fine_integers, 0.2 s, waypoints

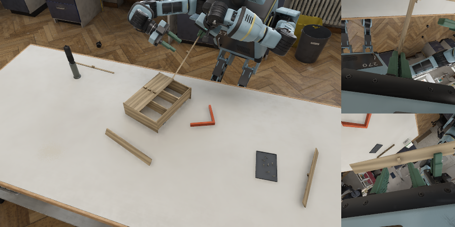R 558 -115 372, -18 87 -47, -93 0 37, 44. L 447 -44 394, -32 -50 -80, 19 -86 47, 4. Base. Camera 1459 475 1107, -54 -38 -75, -56 83 -2
55757,-11487,37216,-14677,18403,12706,4394,44685,-4439,39403,25746,1329,-4953,374,0,0,0

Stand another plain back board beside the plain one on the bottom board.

55811,-11497,37186,-14675,18407,12711,4394,44745,-4441,39386,25747,1328,-4950,0,-385,1472,1
